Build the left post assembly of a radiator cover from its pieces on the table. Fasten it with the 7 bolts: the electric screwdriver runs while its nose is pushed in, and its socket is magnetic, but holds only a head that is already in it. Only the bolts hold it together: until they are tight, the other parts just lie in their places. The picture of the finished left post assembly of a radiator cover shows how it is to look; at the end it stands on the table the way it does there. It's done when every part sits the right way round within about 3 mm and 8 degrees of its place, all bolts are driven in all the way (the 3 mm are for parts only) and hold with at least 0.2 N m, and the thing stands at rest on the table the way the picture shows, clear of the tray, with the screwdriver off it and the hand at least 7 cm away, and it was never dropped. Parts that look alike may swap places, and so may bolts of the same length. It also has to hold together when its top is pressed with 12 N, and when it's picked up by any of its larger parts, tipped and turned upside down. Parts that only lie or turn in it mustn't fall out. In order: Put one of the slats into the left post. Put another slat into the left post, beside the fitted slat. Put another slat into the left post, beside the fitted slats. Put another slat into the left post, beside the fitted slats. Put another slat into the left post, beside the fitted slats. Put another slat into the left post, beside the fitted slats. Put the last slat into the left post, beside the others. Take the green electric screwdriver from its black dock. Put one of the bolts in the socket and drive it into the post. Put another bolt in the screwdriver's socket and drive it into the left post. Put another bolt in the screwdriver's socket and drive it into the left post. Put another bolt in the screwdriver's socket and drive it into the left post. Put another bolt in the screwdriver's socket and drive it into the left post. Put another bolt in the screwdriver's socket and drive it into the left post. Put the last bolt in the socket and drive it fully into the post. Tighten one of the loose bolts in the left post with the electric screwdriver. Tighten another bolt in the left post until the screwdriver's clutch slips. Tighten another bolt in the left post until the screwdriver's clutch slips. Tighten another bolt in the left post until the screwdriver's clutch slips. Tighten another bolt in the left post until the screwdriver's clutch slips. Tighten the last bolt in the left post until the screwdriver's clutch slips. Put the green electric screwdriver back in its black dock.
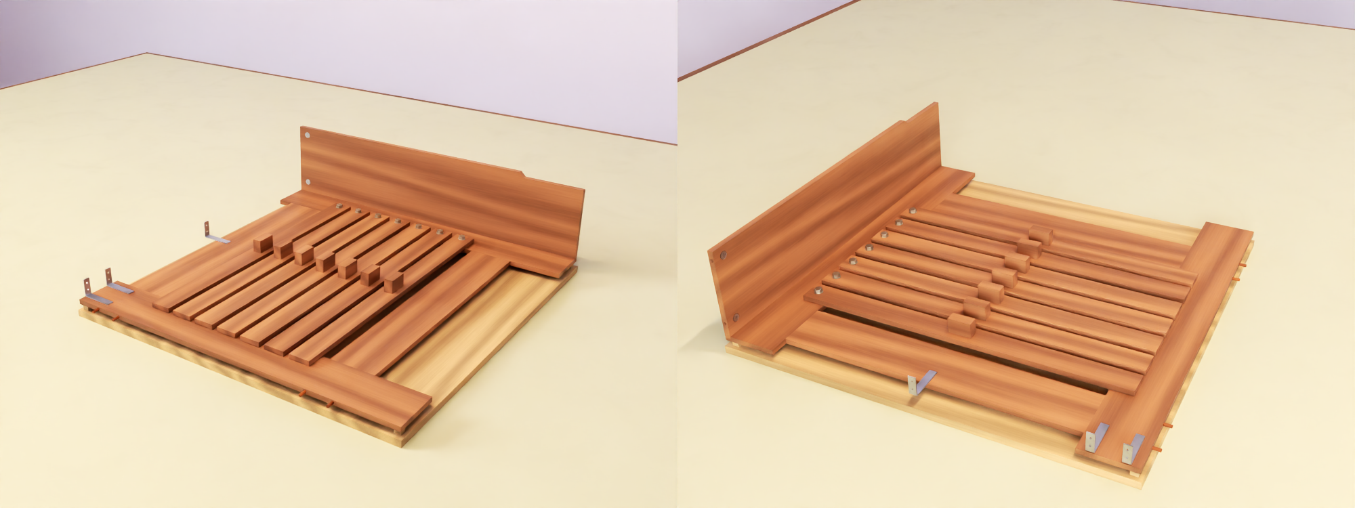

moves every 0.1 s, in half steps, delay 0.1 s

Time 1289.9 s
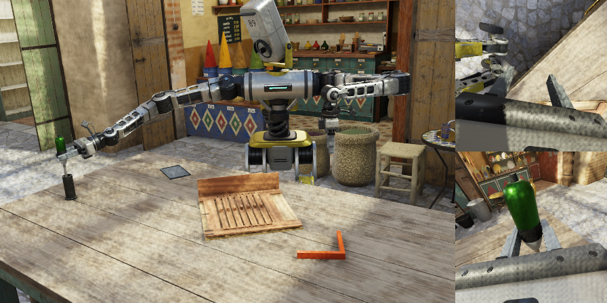C517 R328627653418518446445500584035e423594730 L591634656500600499488499401060e661576675

R500550500
R500540503
R502528504
R500516503
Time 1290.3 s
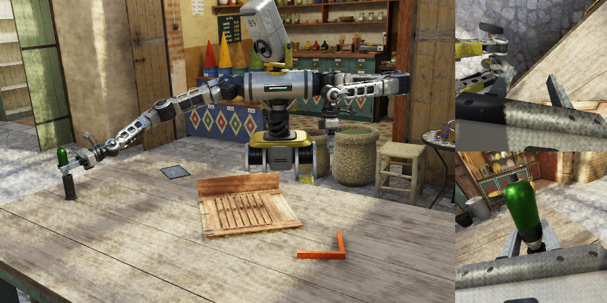C517 R328636653417517446446500584035e425600726 L591634656500600499488499401060e661576675

R500510503503500500500
hold
R500510500
hold
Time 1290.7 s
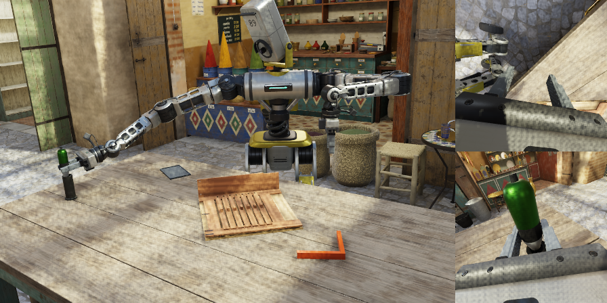C517 R328636653417517447446500584035e425601726 L592634656500600499488499401060e661576675

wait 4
R500510500503500500520
hold
R500508500
hold
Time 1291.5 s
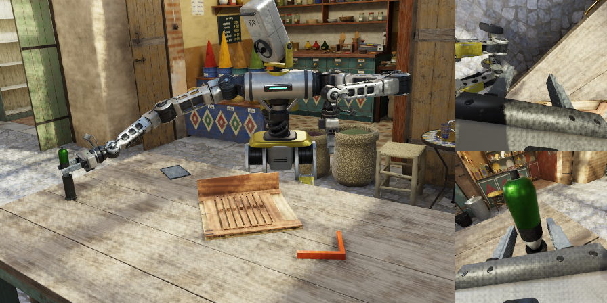C517 R328637653417518447446499584055e425601726 L591634656500600499488499401060e661576675

hold
hold
hold
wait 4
R502500501500500500504
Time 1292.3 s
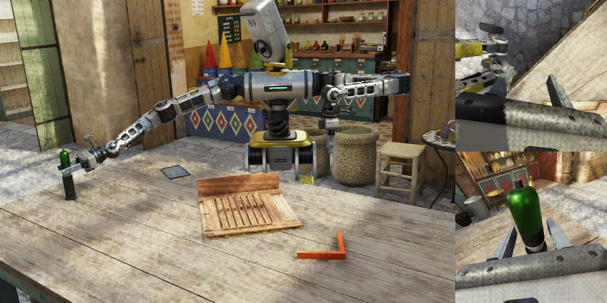C517 R328638653417518447446499584055e425601726 L591634656500600499488499401060e661576675

R513496509
R531494522500500500506
R549492532
R560490537500498500505
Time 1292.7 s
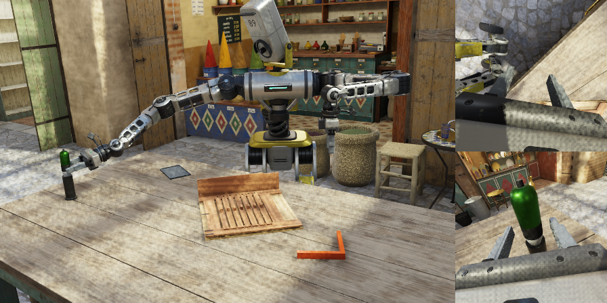C517 R333637656417518447446499584065e423597732 L591634656500600499488499401060e661576675

R558490536
R549490532
R530496521
R511498508
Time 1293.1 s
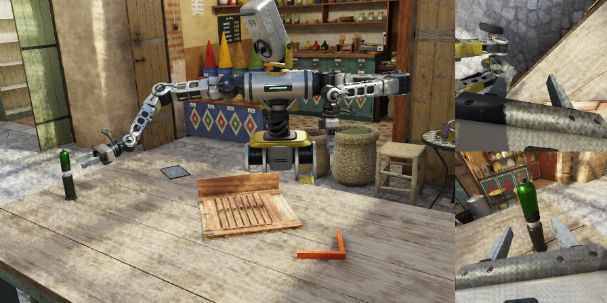C517 R345635664418518446445499584070e421585743 L591634656500600499488499401060e661576675

hold
hold
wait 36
E508505
E532517
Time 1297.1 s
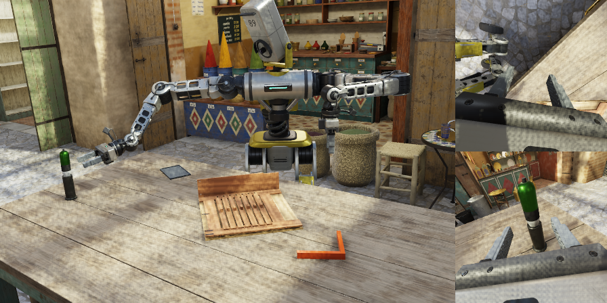C517 R345634664418518446445499584070e421583744 L591634656500600499488499401060e661576675

E564534
E595549
E612559
E613559
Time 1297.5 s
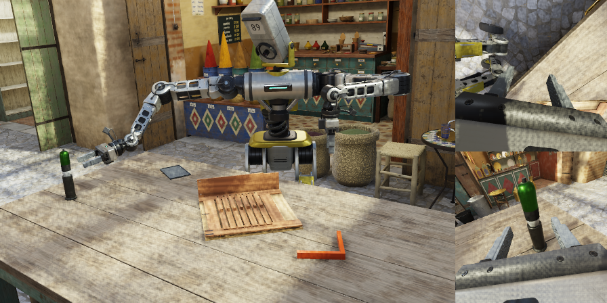C517 R345634664418518446445499584070e421583744 L591634656500600499488499401060e661576675

E595550
E562533
hold
hold
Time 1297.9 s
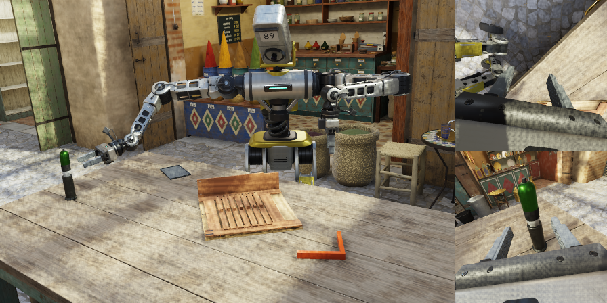C517 R345634664418518446445499584070e421583744 L591634656500600499488499401060e661576675

hold
hold
hold
hold
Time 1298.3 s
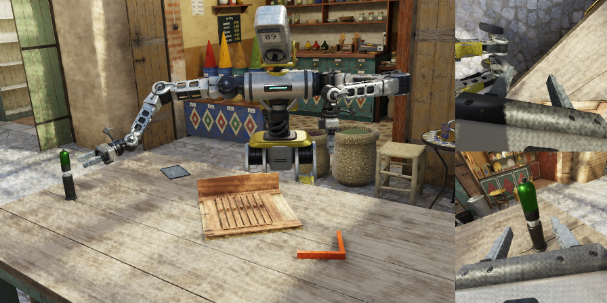C517 R345634664418518446445499584070e421583744 L591634656500600499488499401060e661576675

hold
hold
hold
hold
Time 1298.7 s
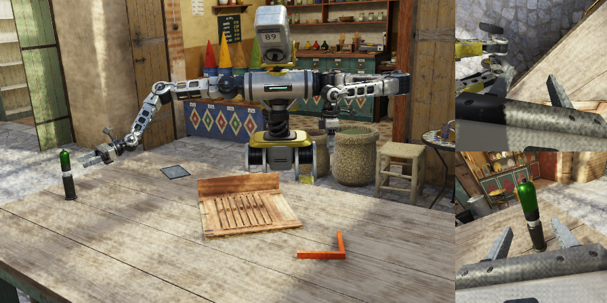C517 R345634664418518446445499584070e421583744 L591634656500600499488499401060e661576675

hold
hold
hold
hold
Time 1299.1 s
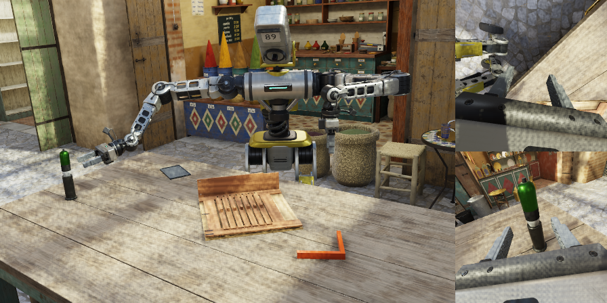C517 R345634664418518446445499584070e421583744 L591634656500600499488499401060e661576675

done
